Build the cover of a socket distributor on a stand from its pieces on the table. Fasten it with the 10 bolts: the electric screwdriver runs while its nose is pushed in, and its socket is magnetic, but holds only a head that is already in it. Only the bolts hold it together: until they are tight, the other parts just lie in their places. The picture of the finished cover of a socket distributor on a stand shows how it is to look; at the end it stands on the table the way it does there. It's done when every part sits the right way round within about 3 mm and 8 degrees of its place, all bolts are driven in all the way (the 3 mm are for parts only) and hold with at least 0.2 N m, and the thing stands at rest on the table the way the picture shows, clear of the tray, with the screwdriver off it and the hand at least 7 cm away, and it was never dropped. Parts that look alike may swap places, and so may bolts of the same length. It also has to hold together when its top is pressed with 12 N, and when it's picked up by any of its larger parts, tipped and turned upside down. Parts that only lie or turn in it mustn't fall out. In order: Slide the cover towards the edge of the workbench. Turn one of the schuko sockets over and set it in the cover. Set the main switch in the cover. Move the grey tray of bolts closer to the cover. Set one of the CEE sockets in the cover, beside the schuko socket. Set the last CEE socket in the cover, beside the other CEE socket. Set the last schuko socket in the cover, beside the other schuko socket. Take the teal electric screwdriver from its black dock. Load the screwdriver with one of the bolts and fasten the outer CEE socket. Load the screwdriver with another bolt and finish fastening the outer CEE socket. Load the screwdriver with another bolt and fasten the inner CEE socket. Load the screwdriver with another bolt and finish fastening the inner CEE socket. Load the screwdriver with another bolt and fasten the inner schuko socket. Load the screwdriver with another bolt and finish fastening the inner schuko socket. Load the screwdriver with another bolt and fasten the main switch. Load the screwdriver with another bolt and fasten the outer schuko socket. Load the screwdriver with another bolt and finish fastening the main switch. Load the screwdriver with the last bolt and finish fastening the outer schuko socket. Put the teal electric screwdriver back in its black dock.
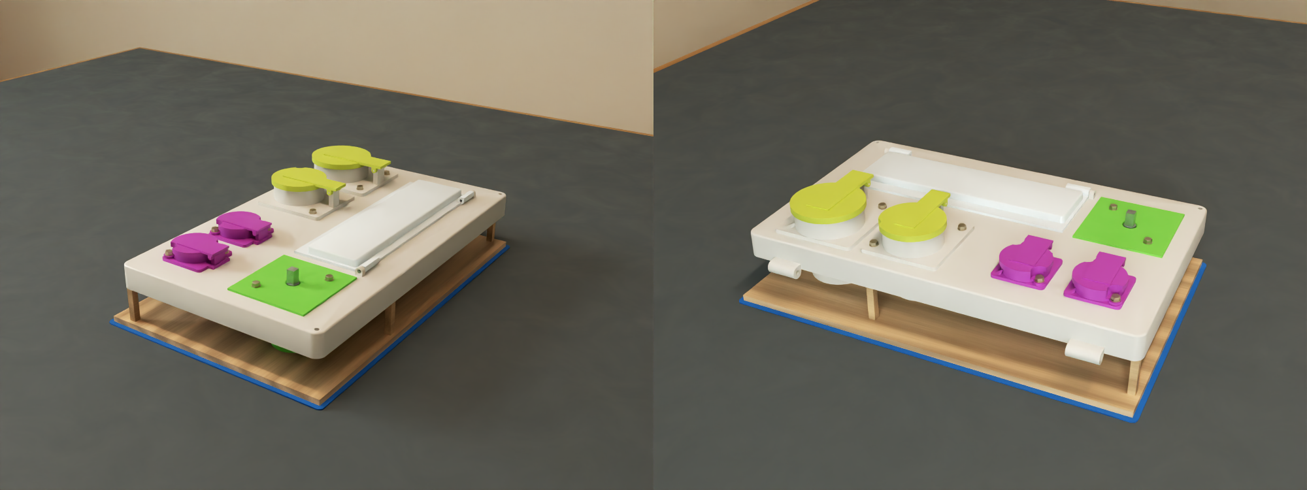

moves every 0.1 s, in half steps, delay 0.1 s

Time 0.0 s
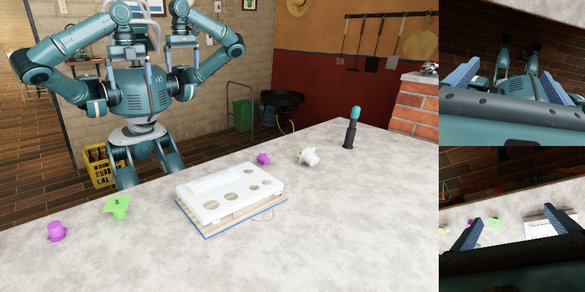C525 R424545464500600500582500557110e362526440 L463540509499600500417499444110e516521549

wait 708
L501502498
L506508490498500499500e500496506
L511518478498500499495e499494513
L519528462496500499500e499492514
L527538446493502495494e498492512
L535546436493502495500e497494507
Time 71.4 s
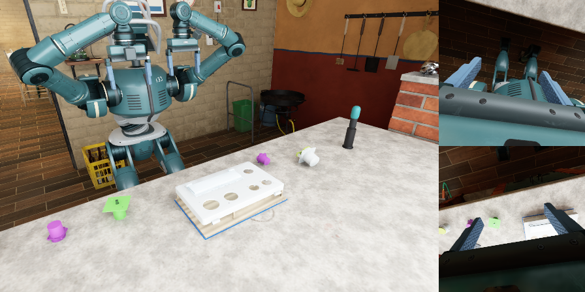C525 R424545464500600500582500557110e362526440 L467545503500600498417499444101e515519552

L540554430491502495495e502506494
L542556426491502495500
L542556426491502495495
L542556424490502494500e508526473
L542556424490500494496
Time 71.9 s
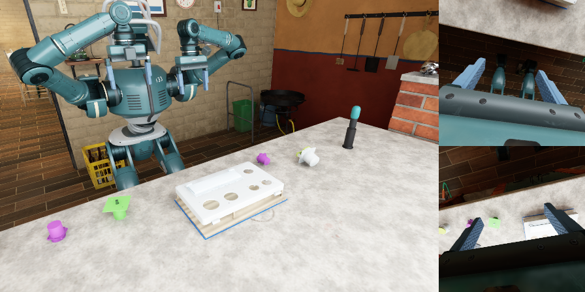C525 R424545464500600500582500557110e362526440 L478560483505599491416499446090e517524547

L542554426491500495500
L540556425491502495495
L540558423490502494500
L545558423490502494495e500528468
L542556424491502495500
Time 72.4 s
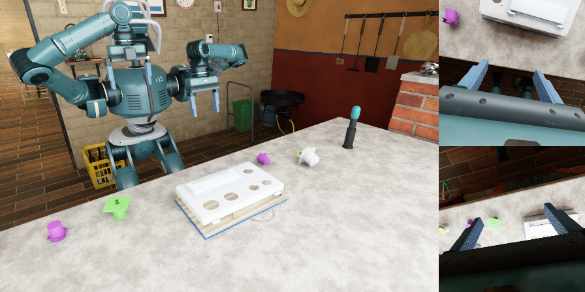C525 R424545464500600500582500557110e362526440 L489576462510598483415500447077e517533537

L540556425491502495497
L540558425489502496500
L542556424489502496500
L543556422491500495500
L539556421491500495500
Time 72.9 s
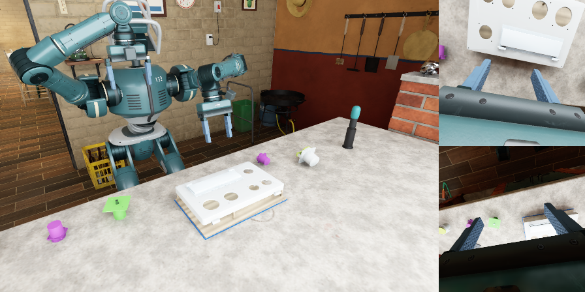C525 R424545464500600500582500557110e362526440 L501591441514596475414499449073e515542526

L539554423490502494500
L540552425490502494503
L535548432491502495500
L531544443493502497497
L522532459494500498500
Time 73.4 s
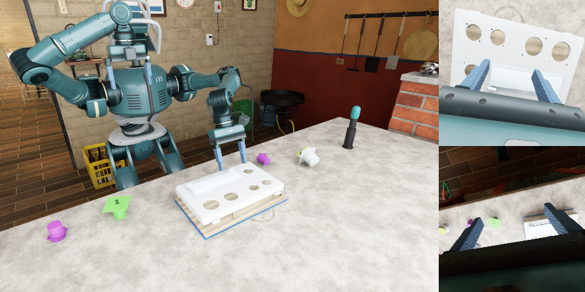C525 R424545464500600500582500557110e362526440 L511605422519593468413500450075e507554514

L515520473494500498500
L505510487496500499500
hold
hold
hold
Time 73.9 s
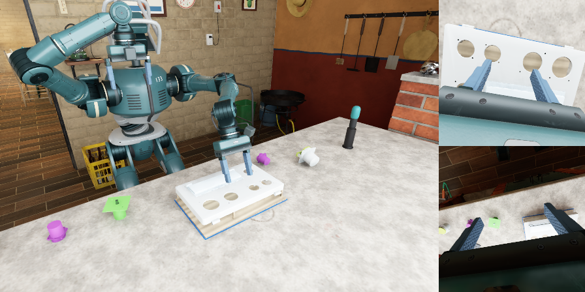C525 R424545464500600500582500557110e362526440 L514609417520592465413500450071e505556512

hold
L501500498
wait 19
L503504499
L507512494
L509524488
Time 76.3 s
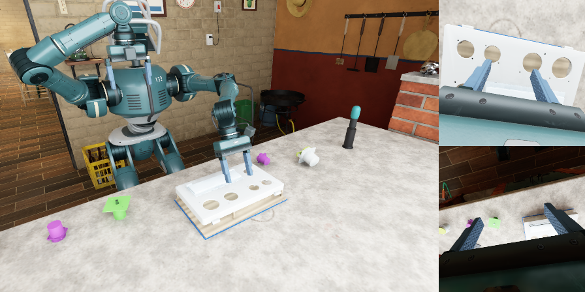C525 R424545464500600500582500557110e362526440 L514610416520592465413500450071e504557511

L510536485500498500500
L510538485
L508532486
L506524490
L505518491
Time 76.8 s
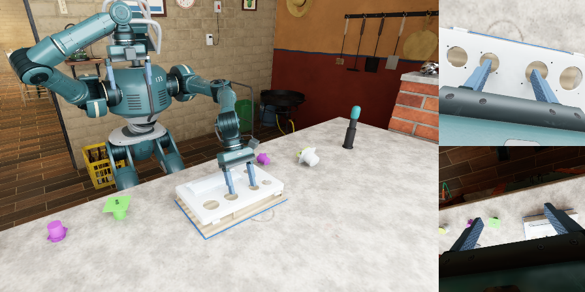C525 R424545464500600500582500557110e362526440 L517619412520592465414500450071e499563507

L504514495
hold
L501500498
L501500498500500500460
L500500500500500500460
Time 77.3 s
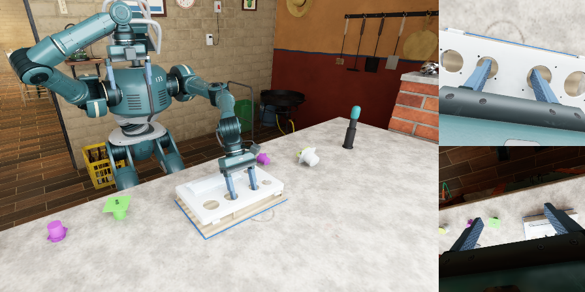C525 R424545464500600500582500557110e362526440 L518621411520592465414500450071e497565506

L499500502500500500460
L502500501500500500460
L503498499500500500490
L503498499500500500490
L503498499498500499490
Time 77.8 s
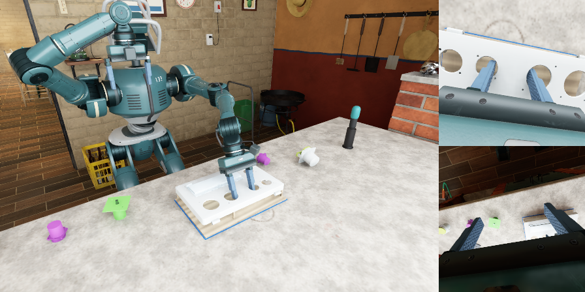C525 R424545464500600500582500557110e362526440 L517621412520592466413500450057e497565506

hold
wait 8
L502496501
L501490503
L493484512500500500500
L483484528500498500500
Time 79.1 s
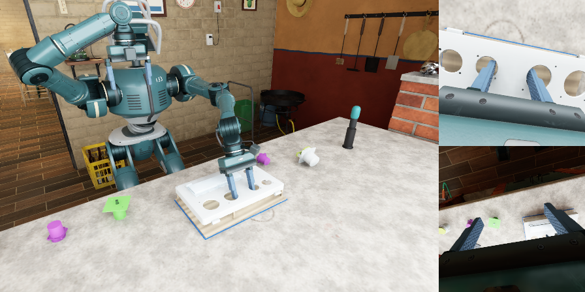C525 R424546464500600500582500557110e362526440 L517620412520592466414500450057e499564507

L470488544
L463496556e553466546
L460498564500498500500
L458498565
L454500564
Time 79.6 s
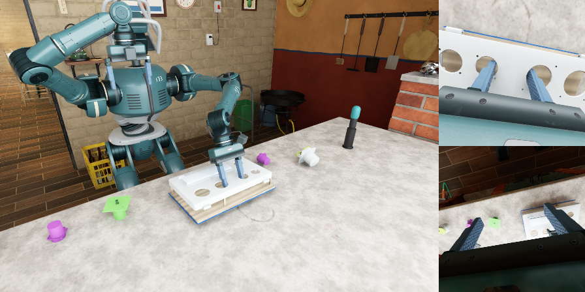C525 R424546464500600500582500557110e362526440 L508619428521591465415500448056e513555519

L454500564501500503500
L458498559
L467498547
L476500534
L484508519
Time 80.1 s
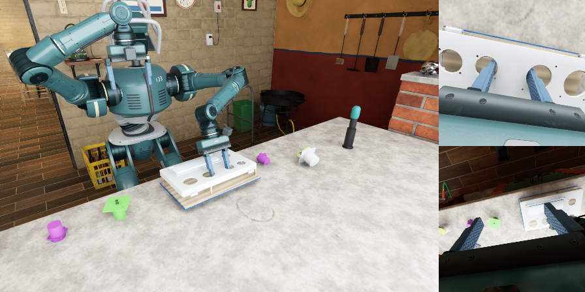C525 R424545464500600500582500557110e362526440 L498619442521592466415500448056e518552527

L493512508
L497516503500498500500
L497516503
hold
hold
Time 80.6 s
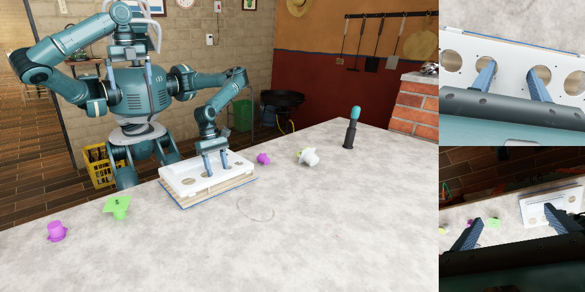C525 R424546464500600500582500557110e362526440 L497621443520593468415500448056e518553526

hold
hold
hold
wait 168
L498508499496500499514
L498508499496500499510
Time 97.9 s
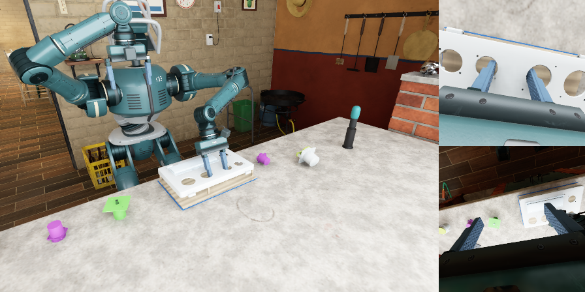C525 R424545464500600500582500557110e362526440 L497621443520593468415500447056e518553526

hold
L503500499
R501504498500502500496 L502496501
R504516491497510501500e490494505 L499486504
R508532479494520500489e479488509 L492472510
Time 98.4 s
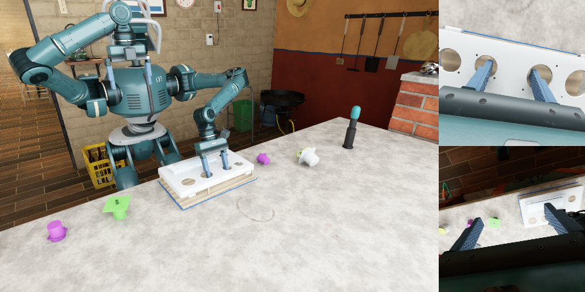C525 R424546464500600499583500555106e361525440 L497621443520592466415500447066e518552527

R510546469490530498500e474486511 L489456517
R511560459489538500486e479488509 L489444517e501462515
R514572452487546501500 L494440510
R516580448485552501482 L498446506
R515584446483554500500 L499462502
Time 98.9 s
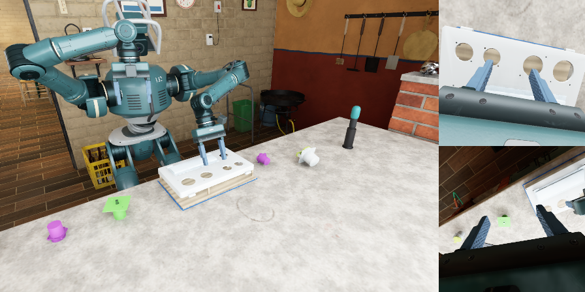C525 R427562453497599489597505522079e358525441 L494607447520592466415499447066e519544531

R513584445483554500483e514514492 L498476499
R515582446483552500500 L498490499
R517582446485552501491
R517582446485552501500
R516578448485550501500
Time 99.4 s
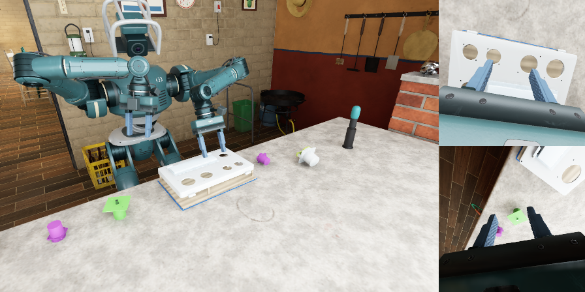C525 R432586438487597478595506470052e365530438 L494603447520592466415500447066e518543531

R511570455486544499500
R509558465487536499500
R507542477491526501500e524510499
R503526486494516500503
R500510494
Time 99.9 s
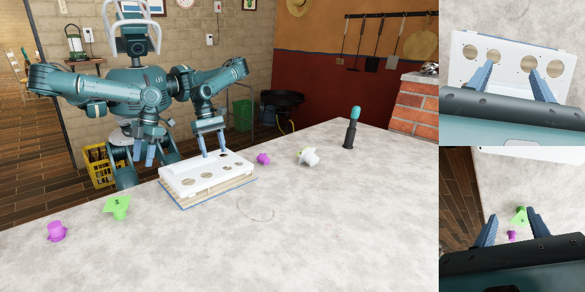C525 R434602428478594474579501439053e373535436 L494603447520592466415500447066e518543531

R501502498501500498496
hold
R500500500500500500500
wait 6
B500499500
B501495500
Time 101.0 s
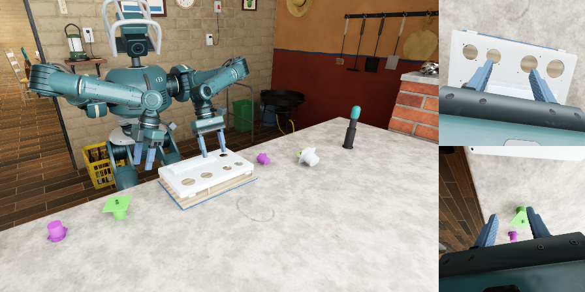C525 R434603428478594473578500438051e373535436 L494603447520592466415500447066e518543531

B501490500
B502486500
B503482500
B503478500
B503474500
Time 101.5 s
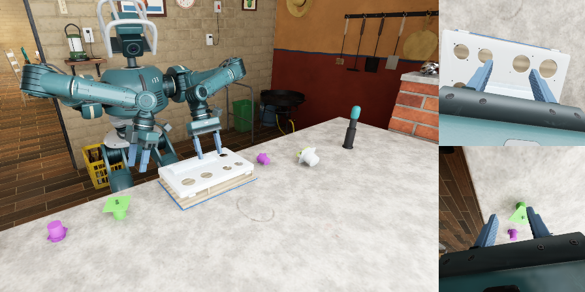C525 R429603423478594473578500438051e366535430 L489603442520592466415499447066e512543525

B504470500
R500500500 B505468500
B505466500
B505465500
B505464500
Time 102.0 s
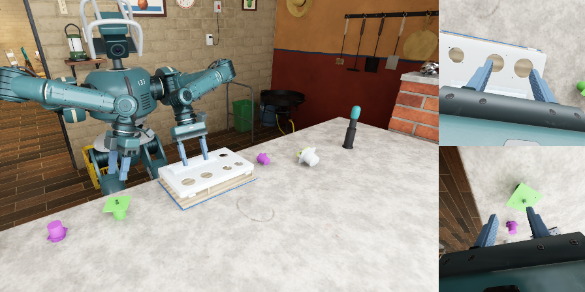C525 R416603411478594473578500438051e353535418 L476603430520592466415500447066e498543513

B505464500
B505464501
B504465501
B504467500
B504469500
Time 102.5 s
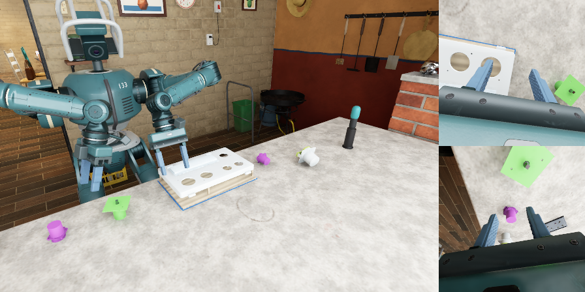C525 R401603397479594473578500438051e338535405 L461603417521592466415500447066e483543500

B504471500
B504474500
B503478500
B503482500
B502487500
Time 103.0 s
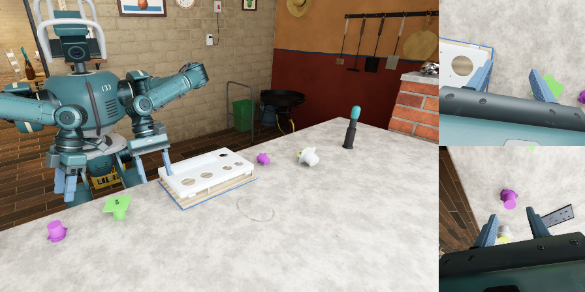C525 R390603387479594473578500438051e328535395 L450603407521592466415500447066e473543490

B501491500
B500495500
hold
hold
hold
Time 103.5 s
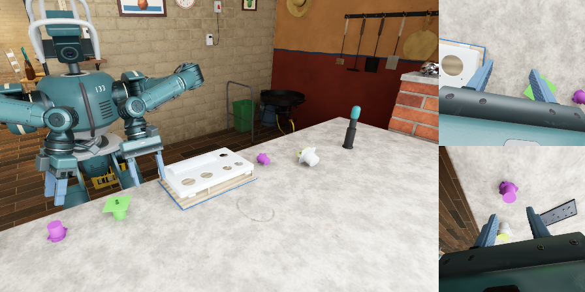C525 R388603385479594473578500438051e326535394 L447603405521592466415500447066e471543489

hold
hold
hold
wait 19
R498508499
R496520499
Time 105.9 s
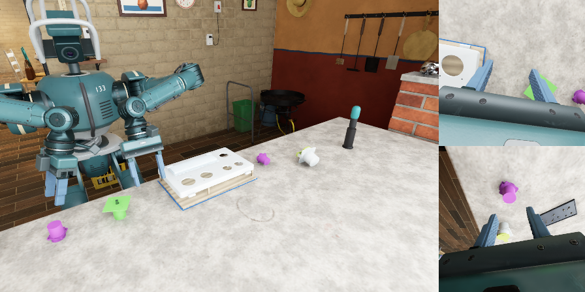C525 R387603385479594473578500438051e326536393 L447603405520592466415500447066e471543489

R493540497
R491558495500502500500
R490568494
R487566490
R487554490
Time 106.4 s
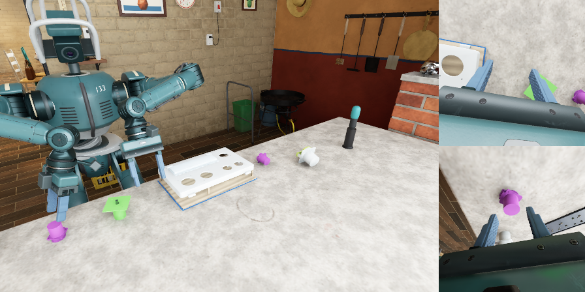C525 R385619384478594474578501437051e326543391 L447603405520592466415500447066e471543489

R490540492
R494528493
R497520492
R498514495
hold
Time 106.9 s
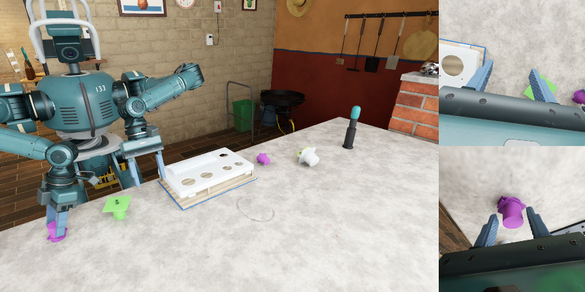C525 R383627382478594474578500437051e326547390 L447603405520592466415500447066e471543489

R500500500
R500498500500500500460
R500500500500500500460
R500500500500500500460
R500500500500500500463
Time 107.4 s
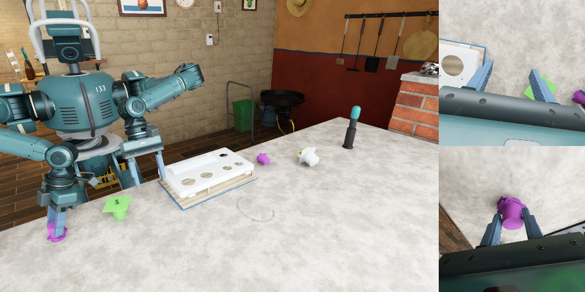C525 R383627382478594474578500437033e326547389 L447603405520592466415500447066e471543489

hold
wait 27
L500500500500500500503
R500490500 L500496504500498506500
R499474502 L501490509500492517494
R506452507505502498500e492474505 L501484515499488530500
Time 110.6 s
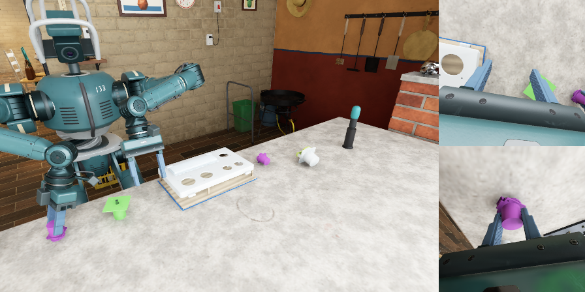C525 R383624382478594473578500437033e325546390 L448602406516593467417495445068e473544490

R516436513513502490500 L500478522497482540492
R535440526526504476500 L500470528498478549500
R554456543542506463500 L498464532499476558497
R568464550550506455500 L500460532499474564500
R572464552553506452500 L502458533499472564500
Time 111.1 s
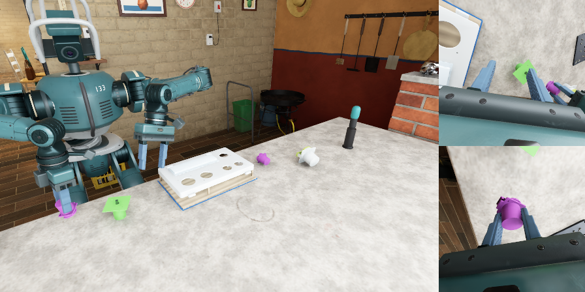C525 R394610390504600503575499434033e318545389 L448594414477591465443458430057e481550505

R572464552553506452500 L503456531499472564500
R571464549553506452500e480546490 L504456529499474564496
R570462546553508452500 L506454530498474561500
R568458546553508452500 L505452532498472561500
R566456545554506450500 L504456529499476558500
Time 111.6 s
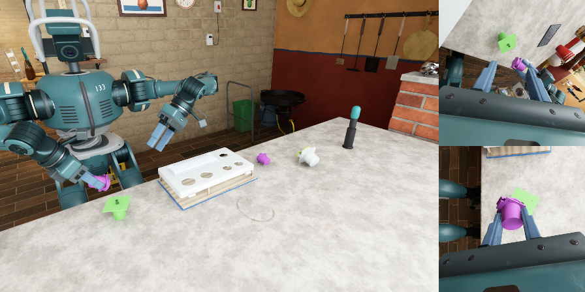C525 R414599403547575547571500429033e313559387 L449582423440564452496438422053e486559523

R568454541554506450500 L506462524498480551500
R567454539553508452500 L504470517498484538500
R564454540553508452500 L504480512500488528500
R556456537549506457500e525586514 L502490507501494515500
R550462532543506461500 L501496503e500498506
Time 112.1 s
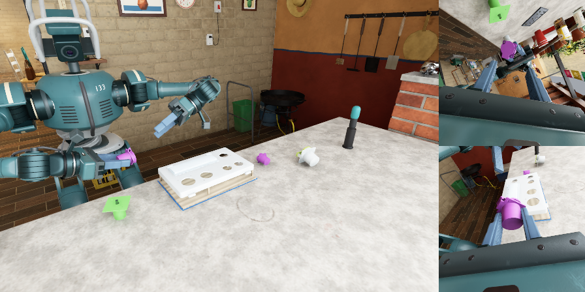C525 R431586414572518567567505426033e317582388 L450575427430542442527441424053e487564533

R538470523533504470500
R527478515523504479500 L500500500500500500500
R516488508513502488500
hold
R499500502501500498500
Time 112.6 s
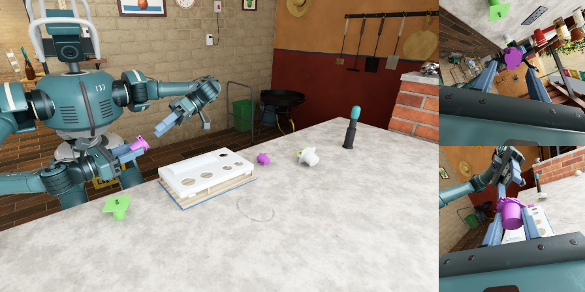C525 R437581417575492566566507425033e323593392 L450575427430542442528441424053e487563533

hold
hold
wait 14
L496502494
L490508487
L482514480
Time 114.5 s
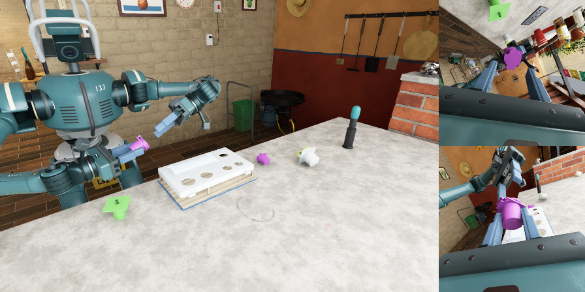C525 R437582418575492566566507425033e322593392 L449575427430542442527441424053e487563532

L475518475
L477518476498500499500
L481516482
L485510488
L485508490
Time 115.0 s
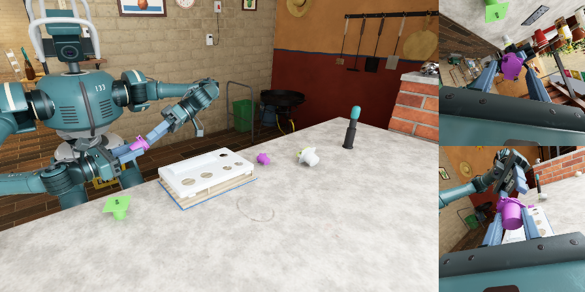C525 R437582418575492566566507425033e322593392 L444580421430541442527441424053e487565527

L490506492
L497502497
hold
L500500500499500502460
L500500500500500500460
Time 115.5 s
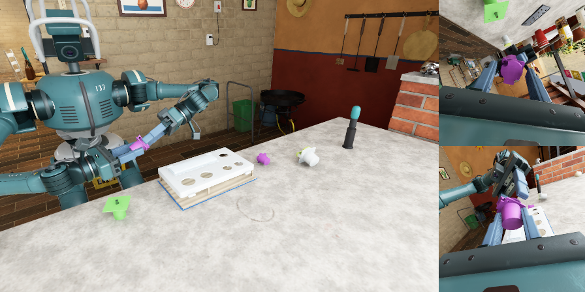C525 R437582418575492566566507425033e322593392 L442581420430541442527440424053e487565526

L500500500500500500460
L500500500500500500460
hold
hold
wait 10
R500500500500500500515
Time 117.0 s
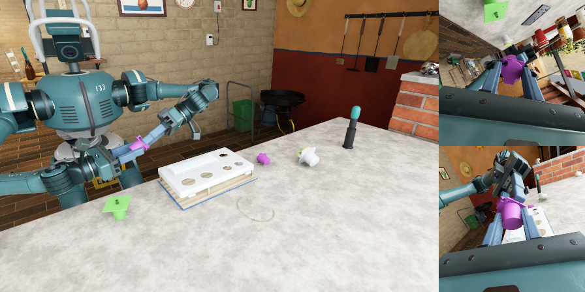C525 R437582418575492566566507425033e322593392 L442581420430541442527441424036e487565526

hold
hold
hold
R498500499
R492500493
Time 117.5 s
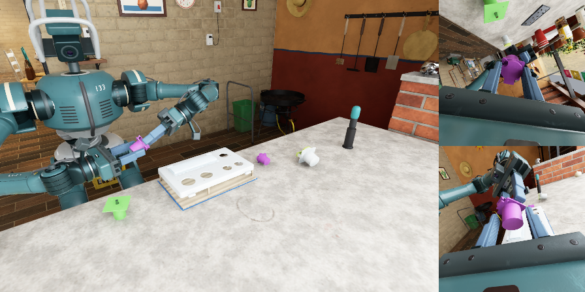C525 R437582418575492566566507425048e322593392 L442581420430541442527441424036e487565526

R482502485
R471504476
R462504470
R462504466
R465504467 L502500501501502498500
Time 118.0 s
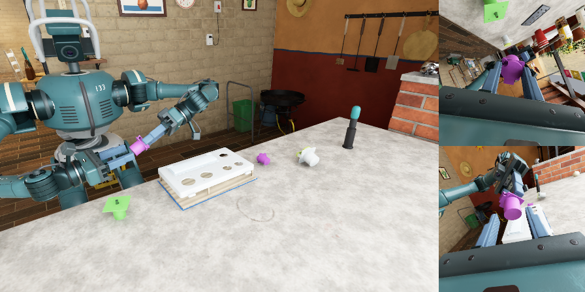C525 R429582411575492565566507425048e315593392 L442581420430541442527441424036e487565526

R473504477 L512506507501506492500
R482502485 L527514515502510484500
R491500495 L544524524505516472500
L563532531506522462500e500480496
L575538538507528453500
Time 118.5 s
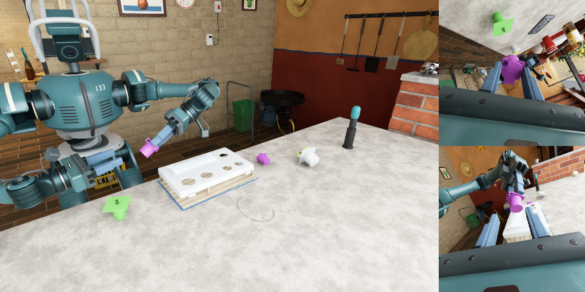C525 R425583407575492565566507425048e312593392 L452585424433557452505439421036e487563525

R500502500 L585542541509532450500
L590544544510534446500
L594544545508534445500
L595540548508532445500e497480503
Re500498494 L598538547509532443500
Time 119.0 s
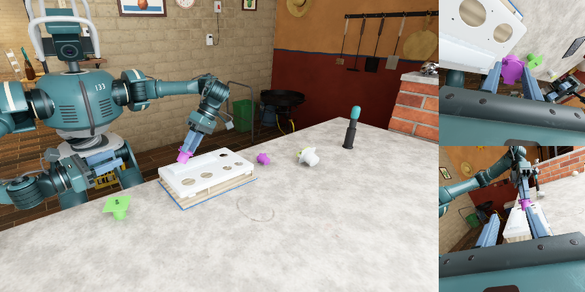C525 R425583407575492566566507425048e312594392 L477597436459588475453456424036e486558524

L599538545509532443500
R500496500 L595536543508532447500
L586534538507530453500
L572524530507524460500
L551518522505516470500
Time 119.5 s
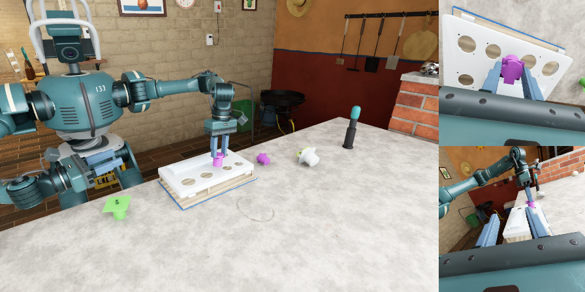C525 R425583407575492566566507425048e312593391 L501605447498599488421491440036e486557528

L533512515504512480500
L516506508502506490500
hold
hold
hold
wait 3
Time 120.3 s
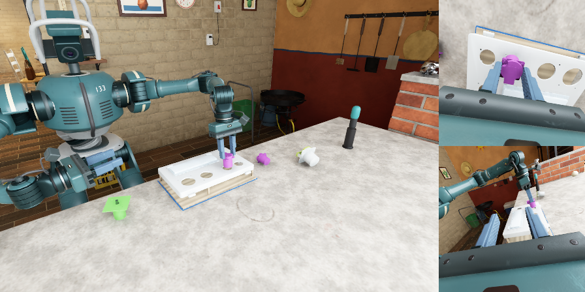C525 R425583407575492566566507425048e312593391 L506606449507599489417499444036e486557529

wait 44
L497504501
L496508505
L497510503
L497510501
L497510501
